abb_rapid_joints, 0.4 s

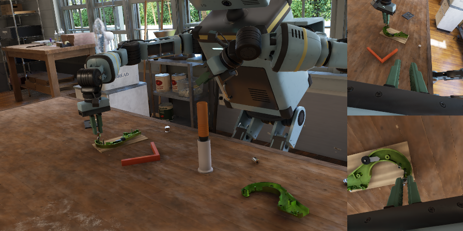R joints 119 30 -99 58 -85 81 -51, 657 -276 827, -1 0 -100, 98 -19 -1, 11. L joints 117 57 -76 106 -50 59 -47, 498 137 1032, 1 -82 -57, -100 -2 0, 20. Torso joints 363. Base. Camera 1318 863 1264, -65 -70 -30, -71 70 -7
T_ROB_R: MoveAbsJ [118.8,29.5,-99.4,57.7,-85.4,80.9,-51.0], vmax, fine, tool0;
T_ROB_R: g_MoveTo 11.0;
T_ROB_L: MoveAbsJ [117.4,57.2,-76.4,106.3,-50.1,59.2,-47.0], vmax, fine, tool0;
T_ROB_L: g_MoveTo 20.1;
Set_torso [363.2];
Set_base [0.0,0.0,0.0];

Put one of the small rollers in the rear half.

T_ROB_R: MoveAbsJ [118.5,28.7,-99.4,56.6,-85.4,80.7,-51.1], vmax, fine, tool0;
T_ROB_R: g_MoveTo 0.2;
T_ROB_L: MoveAbsJ [117.4,57.3,-76.4,106.4,-50.2,59.1,-47.0], vmax, fine, tool0;
